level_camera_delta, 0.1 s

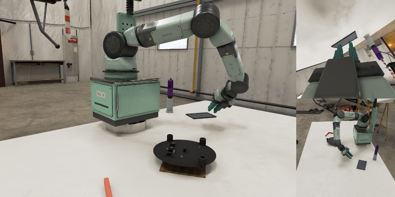R 339 255 1079, -28 70 66, -95 -31 -8, 22. Camera 1091, 0 19 98, 100 -2 0

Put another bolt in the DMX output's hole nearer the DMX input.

R489507548515496491500
